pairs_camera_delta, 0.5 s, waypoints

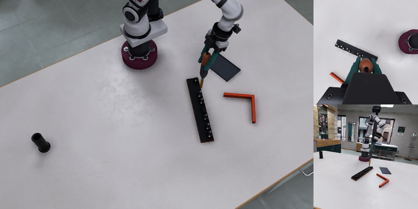R 181 -155 1199, -27 61 74, -46 -76 46, 32. Camera 1184, -1 -51 -86

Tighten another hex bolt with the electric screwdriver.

position x=+2 y=+14 z=+22 grip=-32
